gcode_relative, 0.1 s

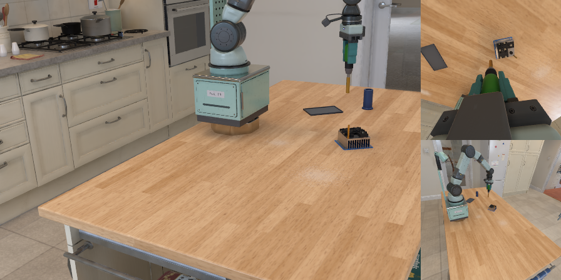R 432 76 294, 0 0 -100, 61 -79 0, 35. Camera 955 -1665 642, -51 79 -34, 85 53 -4

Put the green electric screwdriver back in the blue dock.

G91 G1 X-3.2 Y21.7 Z8.2 A-0.1 B0.1 C1.0 S24.7
